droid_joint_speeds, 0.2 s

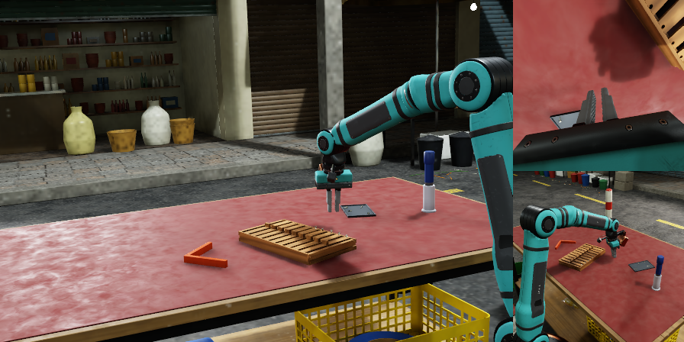R joints -2 10 103 -5 59 34, 763 14 59, 13 -6 -99, 49 87 1, 12. Base. Camera -666 1140 532, 85 -50 -19, -52 -85 -5

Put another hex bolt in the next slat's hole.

[0.22, -0.12, 0.25, 0.08, -0.91, -1.29, 0.89, 0.000, 0.000, 0.00]
